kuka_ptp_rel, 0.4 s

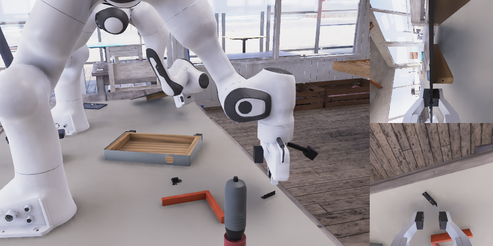R joints 0 33 -7 117 7 31 4, 650 -434 62, 0 0 -100, -27 -96 0, 24. L joints 44 48 -44 116 -33 71 -127, 539 508 113, -41 87 -28, 19 -22 -96, 3. Camera 260 -1189 486, 19 93 -31, 98 -21 -4

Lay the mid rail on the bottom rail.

L: PTP_REL {A1 2.29, A2 -6.33, A3 -2.55, A4 1.18, A5 -1.66, A6 4.56, A7 -1.43}
L: GRIP(0.5)
